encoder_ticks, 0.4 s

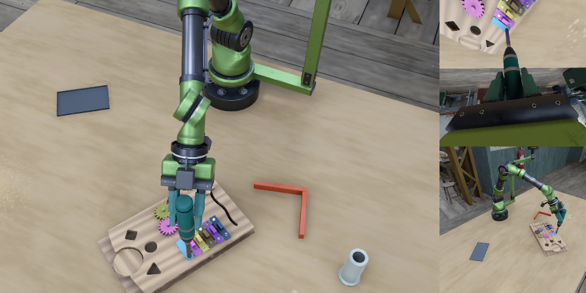R joints 9 25 30 95 -31 34 4, 537 141 190, 54 17 -82, -31 95 0, 37. Camera 936 397 993, -57 -26 -78, -42 91 0
2156,2338,2393,3132,1696,2433,2097,37

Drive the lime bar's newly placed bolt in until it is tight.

2154,2339,2391,3131,1694,2434,2097,0
